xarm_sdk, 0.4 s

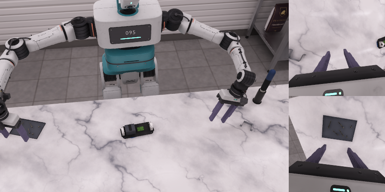R 456 -590 812, 0 0 -100, 36 93 0, 90. L 514 376 823, 12 -32 -94, -7 -95 32, 57. Base. Camera 1164 -101 1821, -65 11 -76, 16 99 0
right.set_servo_cartesian([455.6, -589.6, 811.9, -180.0, 0.0, 158.9])
right.set_gripper_position(599)
left.set_servo_cartesian([513.6, 375.9, 822.6, 161.5, -7.9, -1.8])
left.set_gripper_position(381)
base.move(0.0, 0.0, 0.0)

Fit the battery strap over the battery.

left.set_servo_cartesian([521.1, 475.4, 819.0, 172.3, -12.6, -25.1])
base.move(-0.1, 0.0, 0.0)
